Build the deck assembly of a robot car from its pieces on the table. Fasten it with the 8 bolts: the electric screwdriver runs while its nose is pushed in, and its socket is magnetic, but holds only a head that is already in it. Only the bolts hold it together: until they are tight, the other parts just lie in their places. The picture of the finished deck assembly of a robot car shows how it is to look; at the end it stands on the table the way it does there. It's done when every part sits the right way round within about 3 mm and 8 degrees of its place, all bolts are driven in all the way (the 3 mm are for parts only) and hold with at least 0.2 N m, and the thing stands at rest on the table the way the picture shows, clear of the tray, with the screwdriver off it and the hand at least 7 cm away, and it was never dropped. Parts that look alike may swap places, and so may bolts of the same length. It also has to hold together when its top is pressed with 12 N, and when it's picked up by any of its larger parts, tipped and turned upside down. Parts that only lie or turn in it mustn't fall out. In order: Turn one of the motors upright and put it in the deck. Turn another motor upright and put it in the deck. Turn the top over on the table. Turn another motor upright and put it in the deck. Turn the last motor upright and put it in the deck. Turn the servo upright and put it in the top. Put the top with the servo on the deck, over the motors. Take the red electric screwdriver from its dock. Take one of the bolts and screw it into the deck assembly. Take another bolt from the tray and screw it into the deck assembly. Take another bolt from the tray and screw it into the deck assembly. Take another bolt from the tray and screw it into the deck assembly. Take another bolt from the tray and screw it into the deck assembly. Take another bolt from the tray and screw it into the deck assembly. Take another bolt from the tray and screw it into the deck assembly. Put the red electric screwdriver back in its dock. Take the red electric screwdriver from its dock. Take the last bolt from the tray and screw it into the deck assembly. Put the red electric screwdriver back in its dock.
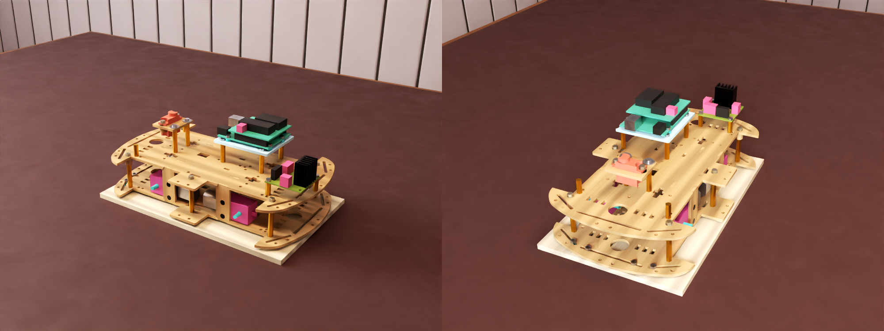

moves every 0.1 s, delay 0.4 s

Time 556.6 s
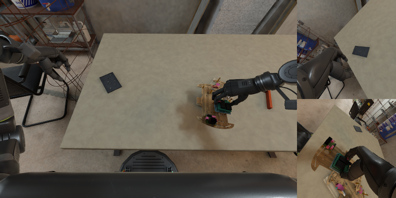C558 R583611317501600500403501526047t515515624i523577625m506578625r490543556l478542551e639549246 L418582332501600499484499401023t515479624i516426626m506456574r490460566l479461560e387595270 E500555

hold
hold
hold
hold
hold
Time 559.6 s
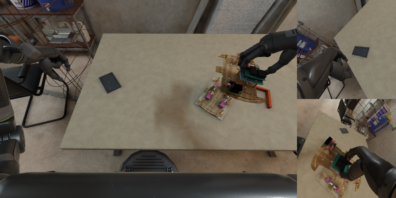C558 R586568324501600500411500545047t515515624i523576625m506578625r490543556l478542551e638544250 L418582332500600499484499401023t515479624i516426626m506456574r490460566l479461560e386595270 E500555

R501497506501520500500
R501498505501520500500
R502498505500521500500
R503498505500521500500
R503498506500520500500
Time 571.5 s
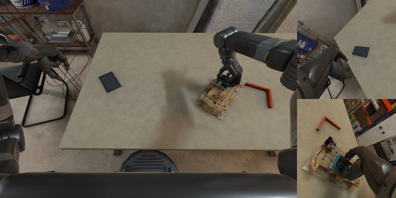C558 R603620356493599487576497435045t515516624i523576626m506577625r490542559l479541554e601550305 L418581331500600499484499401023t515479624i516426626m506456574r490460566l479461560e386594270 E500555

R503499498
R503499497
hold
hold
R500499500
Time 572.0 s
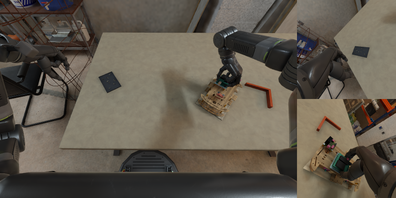C558 R603620356493599487576497435045t515516624i523576625m506577625r490542559l479541554e601550306 L418581331500600499484499401023t515479624i516426626m506456574r490460566l479461560e386594270 E500555

R499500500
R498499501m500498499
R498499501
hold
hold
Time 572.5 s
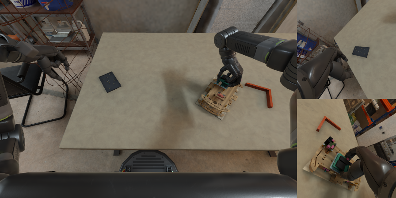C558 R604620356493599487576497435045t515516624i523575625m506576625r490542559l479541554e602550305 L418581331500600499484499401023t515479624i516426626m506456574r490460566l479461560e386594270 E500555

R500500499
R501499498
R501499497
R502499496i500496500
hold
hold
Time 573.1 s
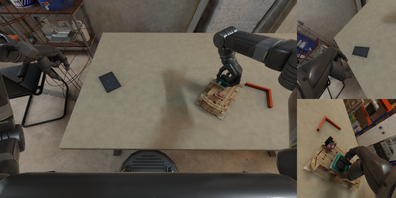C558 R603620357493599487576497435045t515516624i523576625m506577625r490542559l479541554e601550306 L418581331500600499484499401023t515479624i516426626m506456574r490460566l479461560e386594270 E500555

R499499499
R498499499
R497499500
R497499500
hold
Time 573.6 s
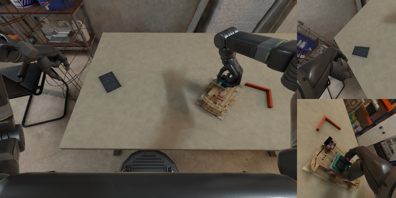C558 R604621356493599488576497435045t515516624i524575625m506577625r490542559l479541554e602550305 L418581331500600499484499401023t515479624i516426626m506456574r490460566l479461560e386594270 E500555

R498499499
R499499498
R500499497
R501499496
R501499496
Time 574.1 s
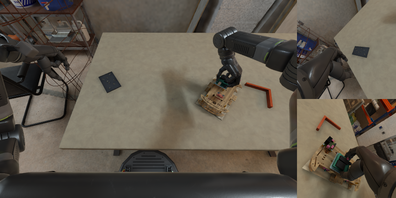C558 R603621356493599487576497435045t515516624i524576625m506577625r490542559l479541554e601550305 L418581331500600499484499401023t515479624i516426626m506456574r490460566l479461560e386594270 E500555

hold
hold
R500499499
R499499499
R498499500
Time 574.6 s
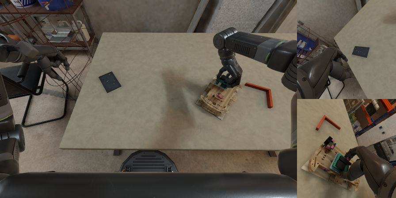C558 R603621355493599488576497435046t515516624i524575625m506577625r490542559l479541554e602550305 L418581331500600499484499401023t515479624i516426626m506456574r490460566l479461560e386594270 E500555

R498499501
hold
hold
R500499499
R501499498
hold
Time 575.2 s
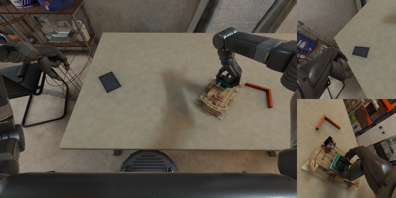C558 R602621355493599487576497435046t515516624i524576625m506577625r490542559l479541554e602550305 L418581331500600499484499401023t515479624i516426626m506456574r490460566l479461560e386594270 E500555

R502499497
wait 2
R501499500t501506500
R500499501
hold
R499499500t500507500m500497500
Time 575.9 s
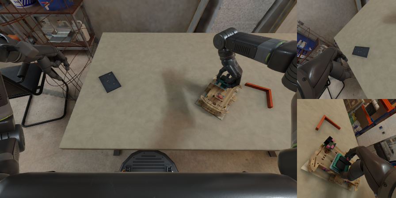C558 R603621355493599488576497435046t515515624i524575625m506577625r490542559l479541554e603550305 L418581331500600499484499401023t515479624i516426626m506456574r490460566l479461560e386594270 E500555

Rt500507499
R501499500i500496500m500497500
hold
hold
hold
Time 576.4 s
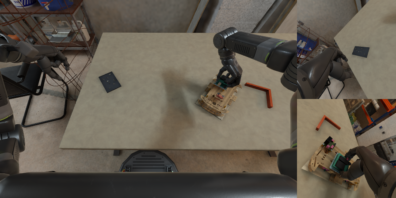C558 R603621355493599488576497435043t516517625i524574625m506576625r490542559l479541554e602550305 L418581331500600499484500401023t515479624i516426626m506456574r490460566l479461560e387594270 E500555

hold
R500499499
Re503527494
hold
Rm500497499
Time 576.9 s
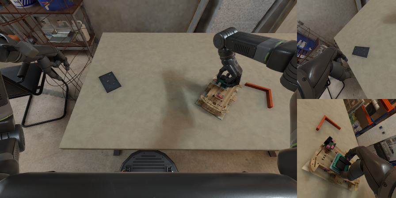C558 R603621355493599487576497435042t516517624i524573626m506575625r490542559l479541554e602550305 L418581331500600499484499401023t515479624i516426626m506456574r490460566l479461560e386594270 E500555

hold
hold
hold
hold
hold
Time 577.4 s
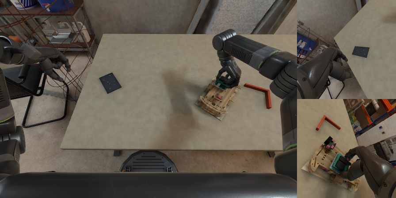C558 R603622356493599487576497435042t516517624i524573626m506575625r490542559l479541554e603558304 L418583332501600499484499401023t515479624i516426626m506456574r490460566l479461560e387595270 E500555

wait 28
Rm500498500
R500500499t500503500i500499500m500499500
Rt500499500i500501500m500500499
Rm500501500
Rt500498500i500502500m500502500
Rt500498500i500503500m500503500
Rt500497500i500504500m500504500
Rt500492500i500513499m500509500r500500502l500500502
Rt500492500i500514499m500508500l500500503
Ri500508500m500506500
Ri500501500r500499505l500499503
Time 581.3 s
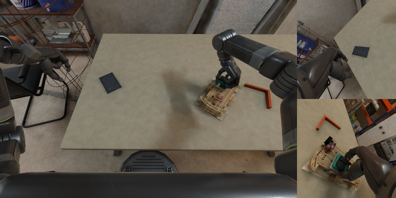C558 R603622356493599487576497435047t515515624i524576626m506578625r490542559l479541554e603558304 L418583332500600499484499401023t515479624i516426626m506456574r490460566l479461560e387595270 E500555

Rl500498503
Rr500499504
hold
hold
hold
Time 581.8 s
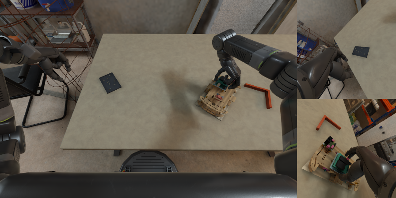C558 R603622356493599487576497435066t515507624i524588625m507587625r490541563l479540558e603559304 L418583332500600499484499401023t515479624i516426626m506456574r490460566l479461560e387595270 E500555

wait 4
R500497499t500498500i500501500m500502500
R500487499i500502500e501489501
R500475499e502477501
R500469499e502471501
R500470499e500473501
R500481499
R500491500
R500499499
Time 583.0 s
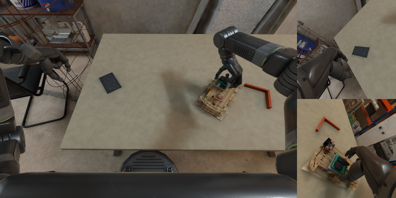C558 R603618356493599488576497435069t515505624i524589625m507589625r490540566l478539559e603554304 L418583332500600499484499401023t515479624i516426626m506456574r490460566l479461560e387595270 E500555

hold
hold
hold
hold
hold
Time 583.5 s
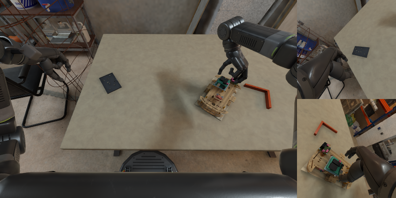C558 R603610356493599488576497435070t515505624i524589625m507589625r490540566l478539559e603547304 L418583332500600499484499401023t515479624i516426626m506456574r490460566l479461560e387595270 E500555

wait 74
B500498500
B499494500
B498488500
B496482500
B495476500
B495470500
B494466500
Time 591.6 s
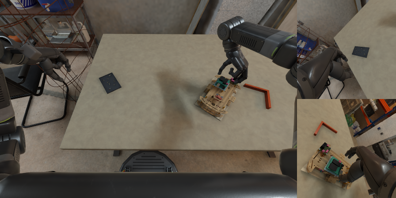C558 R603610356493599487576497435070t515505624i524589625m507589625r490540566l478539559e604547304 L418583332501600499484499401023t515479624i516426626m506456574r490460566l479461560e387595270 E500555

B493461500
B492455500
B491452500
B490448500
B490444500
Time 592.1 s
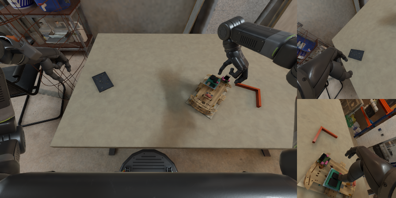C558 R603610356493599488576497435070t515505624i524589625m507589625r490540566l478539559e604547304 L418583332500600499484500401023t515479624i516426626m506456574r490460566l479461560e387595270 E500555

B489440500
B489437500
B488435500
B488433500
B487431500
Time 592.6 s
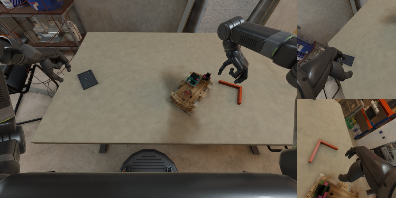C558 R603610356493599488576497435070t515505624i524589625m507589625r490540566l478539559e604547304 L418583332501600499484500401023t515479624i516426626m506456574r490460566l479461560e387595270 E500555

B487431500
B487430500
B488430500
B488429500
B487430500
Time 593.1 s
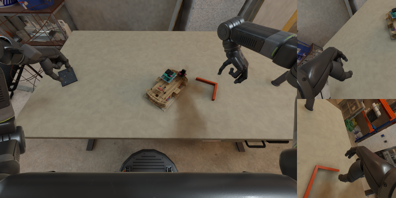C558 R603610356493599487576497435070t515505624i524589625m507589625r490540566l478539559e604547304 L418583332501600499484499401023t515479624i516426626m506456574r490460566l479461560e387595270 E500555

B487432500
B488434500
B489437500
B489439500
B490442500
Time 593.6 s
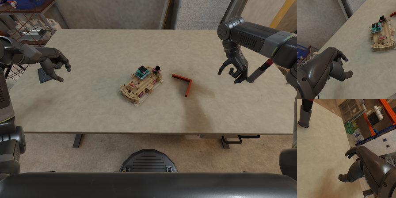C558 R603610356493599487576497435070t515505624i524589625m507589625r490540566l478539559e603547304 L418583332500600499484499401023t515479624i516426626m506456574r490460566l479461560e387595269 E500555

B490445500
B491450500
B492455500
B492458500
B493463500
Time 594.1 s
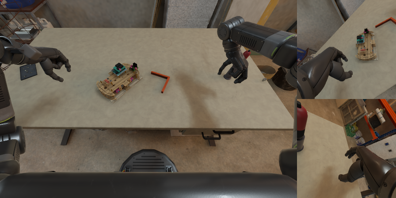C558 R603610356493599487576497435070t515505624i524589625m507589625r490540566l478539559e603547304 L418583332500600499484499401023t515479624i516426626m506456574r490460566l479461560e386595270 E500555

B494469500
B495474500
B496479500
B498485500
B499491500
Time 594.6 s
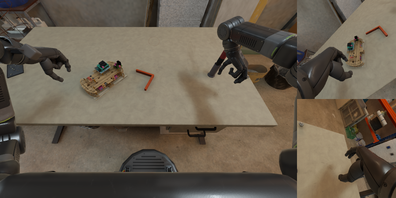C558 R602610356493599487576497435070t515505624i524589625m507589625r490540566l478539559e603547305 L418583332500600499484499401023t515479624i516426626m506456574r490460566l479461560e386595270 E500555

hold
hold
hold
hold
hold
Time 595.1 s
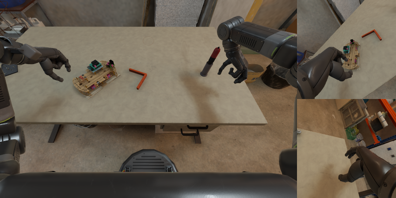C558 R602610356493599488576497435070t515505624i524589625m507589625r490540566l478539559e602547305 L418583332500600499484499401023t515479624i516426626m506456574r490460566l479461560e386595270 E500555

hold
hold
hold
hold
hold
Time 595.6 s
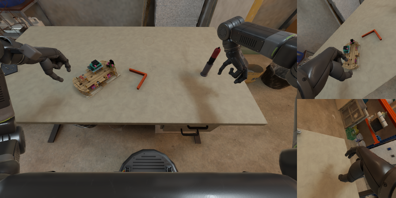C558 R603610356493599487576497435070t515505624i524589625m507589625r490540566l478539559e604547304 L418583332500600499484499401023t515479624i516426626m506456574r490460566l479461560e387595270 E500555

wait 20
Rt508504501i501507499m500503501r500500501
Rt534524498i504526494m500517501r500498512l501500504
Rt551551484i507540484m500539496r497516542l499503522
Rt539573464i508543473m499556478r492563551l487532544
Rt517558466m499546472r488603515l474575526
Rt502531478i503514485m499523481r491584486l473578496
Rt499511492i502505493m500509490l484548476
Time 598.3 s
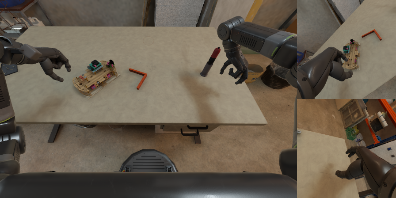C558 R603610356493599487576497435071t540519625i527608622m507601626r490538575l479538563e603547304 L418583332500600499484499401023t515479624i516426626m506456574r490460566l479461560e387595270 E500555

Rt499505497i501503496r499513486
hold
hold
R500498503507496501500t499500500e507492494
R498497508517489502500
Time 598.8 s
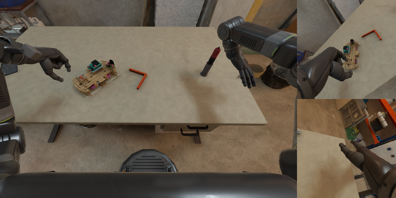C558 R603610356493599487576497435050t571586588i534645594m506656599r478643599l451621585e603547304 L418583332500600499484499401023t515479624i516426626m506456574r490460566l479461560e387595270 E500555

R498496512524484503500e529485476
R498497513527483504500
R498497514527483504500
R498495515527482504500
R498497514527482504500
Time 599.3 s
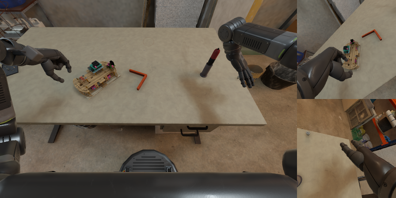C558 R602611360492600501582508443049t569588587i534646593m506657597r477648593l451621585e607546302 L418584332501600499484499401023t515479624i516426626m506456574r490460566l479461560e387596269 E500555

R498498514527483504500
R499499515527483503500
R499499515527483503500
R499500515527483504500
R500500516527483504500
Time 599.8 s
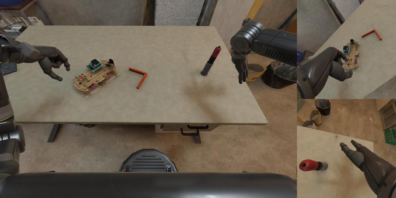C558 R600607369478588542593533481049t569587587i534646593m506657597r477648593l451621585e622543287 L418582332500600499484499401023t515479624i516426626m506456574r490460566l479461560e386595270 E500555

R501500517527483504500
R500501518527483504500
R500501515524485503500
R501502511518489502500e500521493
R501501510514491502500
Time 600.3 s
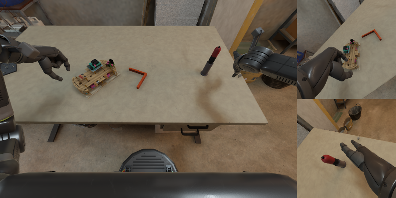C558 R598606378456559567589537526049t569587587i534646593m506657597r477648593l451621585e631549272 L418582332500600499484499401023t515479624i516426626m506456574r490460566l479461560e386595270 E500555

R500501509513492502500
R499501510513492502500
R500501510514492502500
R501499511515491502500
R501500510515491502500
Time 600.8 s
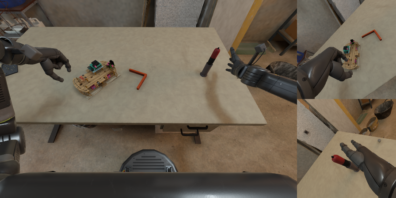C558 R597606386437532570577527557049t569587587i534646593m506657597r477648593l451621585e632559268 L418583332500600499484500401023t515479624i516426626m506456574r490460566l479461560e386596270 E500555

R500499513517490503500
R500500515520488503500e463553515
R501501510516491503500
R500498505
hold
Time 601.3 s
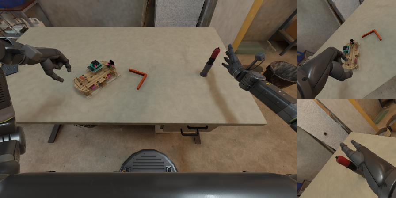C558 R596605391424513564566512575049t569587587i534646593m506657597r477648593l451621585e626581265 L418583332500600499484500401023t515479624i516426626m506456574r490460566l479461560e386596270 E500555

R499497499
hold
hold
hold
hold
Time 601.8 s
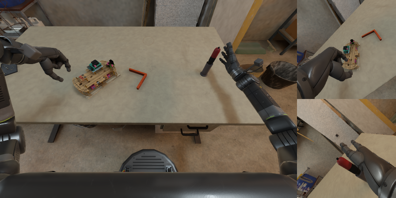C558 R595605394418500557557501582049t569587587i534646593m506657597r477648593l451621585e616596270 L418583332500600499484499401023t515479624i516426626m506456574r490460566l479461560e387595270 E500555

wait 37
R499499499501507500500
R497499499501519500500
R495501499500525500500
R493500500500523500500
R490499503500516500500
R486499507
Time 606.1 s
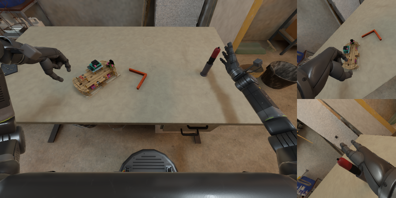C558 R595605394422500563563500578049t569587587i534646593m506657597r477648593l451621585e615597269 L418583332500600499484499401023t515479624i516426626m506456574r490460566l479461560e386595270 E500555

R483499509
R481500509
R481500508
R482498508
R487498506
